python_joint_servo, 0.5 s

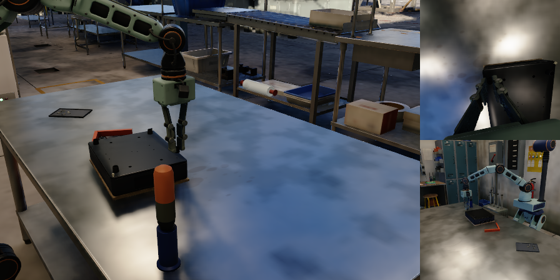R joints 19 51 -12 64 10 66 59, 601 -274 107, 0 -1 -100, -100 0 0, 14. Torso joints 281. Base. Camera 80 -1136 532, 55 74 -38, 80 -59 -1
arm.servo_j([0.340, 0.890, -0.206, 1.109, 0.174, 1.156, 1.030])
arm.gripper.move(0.014)
torso.move(0.281)
base.move(0.000, 0.000, 0.000)

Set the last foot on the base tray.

arm.servo_j([0.339, 0.910, -0.204, 1.125, 0.178, 1.118, 1.029])
arm.gripper.move(0.009)
